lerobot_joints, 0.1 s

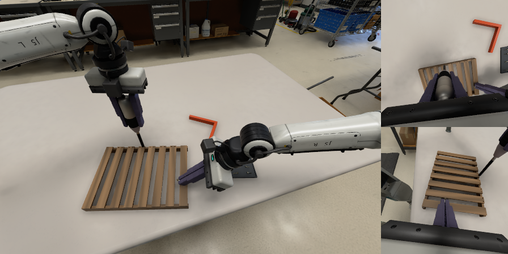R joints 86 38 -110 119 -96 34 -14, 345 28 47, -2 63 -78, 100 5 1, 2. L joints 99 39 -92 94 -81 94 55, 477 187 168, -4 0 -100, 0 -100 0, 36. Torso joints 307. Base. Head 1 48. Camera 148 2 514, 67 2 -74, 2 -100 0
{"right_j1.pos": 85.6, "right_j2.pos": 37.5, "right_j3.pos": -110.0, "right_j4.pos": 119.3, "right_j5.pos": -96.1, "right_j6.pos": 33.7, "right_j7.pos": -13.6, "right_grip.pos": 1, "left_j1.pos": 98.7, "left_j2.pos": 39.2, "left_j3.pos": -92.1, "left_j4.pos": 94.2, "left_j5.pos": -81.1, "left_j6.pos": 94.1, "left_j7.pos": 55.0, "left_grip.pos": 28, "t1.pos": 306.8, "forward.pos": 0.0, "left.pos": 0.0, "turn_left.pos": 0.0, "pan.pos": 1.3, "tilt.pos": 48.0}

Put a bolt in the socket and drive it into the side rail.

{"right_j1.pos": 85.1, "right_j2.pos": 36.9, "right_j3.pos": -110.6, "right_j4.pos": 118.5, "right_j5.pos": -96.8, "right_j6.pos": 34.1, "right_j7.pos": -13.1, "right_grip.pos": 0, "left_j1.pos": 98.7, "left_j2.pos": 39.0, "left_j3.pos": -92.1, "left_j4.pos": 93.7, "left_j5.pos": -81.0, "left_j6.pos": 94.3, "left_j7.pos": 54.7, "left_grip.pos": 20, "t1.pos": 306.1, "forward.pos": 0.0, "left.pos": 0.1, "turn_left.pos": 0.0, "pan.pos": 1.3, "tilt.pos": 48.0}
